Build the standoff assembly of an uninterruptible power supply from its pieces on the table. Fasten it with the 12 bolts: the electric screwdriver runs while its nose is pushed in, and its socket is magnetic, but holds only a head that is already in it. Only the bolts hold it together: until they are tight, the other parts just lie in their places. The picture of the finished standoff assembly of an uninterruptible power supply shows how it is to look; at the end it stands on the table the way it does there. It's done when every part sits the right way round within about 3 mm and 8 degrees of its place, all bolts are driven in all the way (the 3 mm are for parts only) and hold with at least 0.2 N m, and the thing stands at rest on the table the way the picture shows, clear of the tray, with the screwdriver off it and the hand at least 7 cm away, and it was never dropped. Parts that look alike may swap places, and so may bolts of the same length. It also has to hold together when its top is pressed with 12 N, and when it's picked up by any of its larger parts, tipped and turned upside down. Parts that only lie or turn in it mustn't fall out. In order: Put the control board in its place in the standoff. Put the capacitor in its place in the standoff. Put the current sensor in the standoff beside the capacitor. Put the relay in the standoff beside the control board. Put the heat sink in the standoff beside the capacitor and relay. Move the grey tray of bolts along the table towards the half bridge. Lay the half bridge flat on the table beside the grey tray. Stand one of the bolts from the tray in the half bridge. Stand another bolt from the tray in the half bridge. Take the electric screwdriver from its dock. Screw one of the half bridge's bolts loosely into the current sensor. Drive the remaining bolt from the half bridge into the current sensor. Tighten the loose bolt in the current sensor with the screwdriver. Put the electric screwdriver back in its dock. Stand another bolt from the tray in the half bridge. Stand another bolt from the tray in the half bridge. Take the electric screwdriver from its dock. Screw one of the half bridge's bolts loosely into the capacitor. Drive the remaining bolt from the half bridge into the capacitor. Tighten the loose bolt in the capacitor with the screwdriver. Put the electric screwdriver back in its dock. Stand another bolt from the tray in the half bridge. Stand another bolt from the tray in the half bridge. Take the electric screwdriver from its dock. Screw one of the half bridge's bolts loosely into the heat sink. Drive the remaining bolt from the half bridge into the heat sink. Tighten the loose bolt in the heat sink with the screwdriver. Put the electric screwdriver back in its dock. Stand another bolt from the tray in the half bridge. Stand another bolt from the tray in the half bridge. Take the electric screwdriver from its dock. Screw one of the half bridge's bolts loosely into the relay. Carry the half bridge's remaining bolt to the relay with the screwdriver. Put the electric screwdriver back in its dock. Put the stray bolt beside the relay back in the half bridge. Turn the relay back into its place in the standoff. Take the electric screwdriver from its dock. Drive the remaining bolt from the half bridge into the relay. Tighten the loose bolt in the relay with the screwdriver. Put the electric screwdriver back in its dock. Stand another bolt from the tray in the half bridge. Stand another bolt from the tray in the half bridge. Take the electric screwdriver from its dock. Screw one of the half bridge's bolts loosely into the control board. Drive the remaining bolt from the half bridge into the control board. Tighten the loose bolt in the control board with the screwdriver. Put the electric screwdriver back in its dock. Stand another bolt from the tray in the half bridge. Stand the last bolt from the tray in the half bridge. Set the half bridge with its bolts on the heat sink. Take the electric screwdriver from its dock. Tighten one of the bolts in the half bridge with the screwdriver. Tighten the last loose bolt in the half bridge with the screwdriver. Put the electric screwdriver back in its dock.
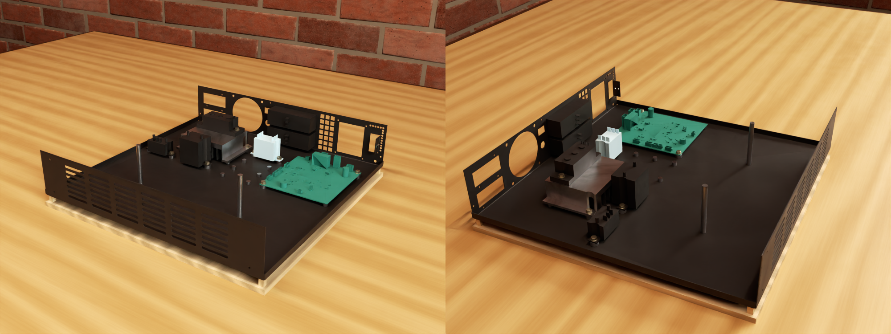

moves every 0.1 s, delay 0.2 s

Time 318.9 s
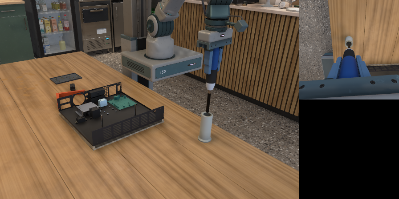C525 R549572450501600499423500436033e546494536

R501532501
R500532501
R500529501
R500523501
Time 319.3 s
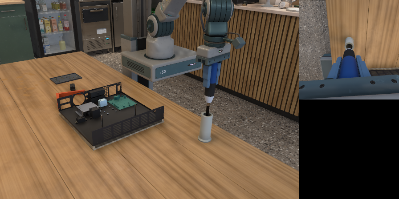C525 R550585450501600499423500436033e547496534

R500516501
R499511501
R499508501
R500506500
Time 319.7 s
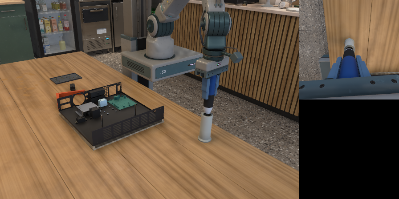C525 R550594451500600499423500436033e548499531

R500505500
R500504500
R500503501
hold
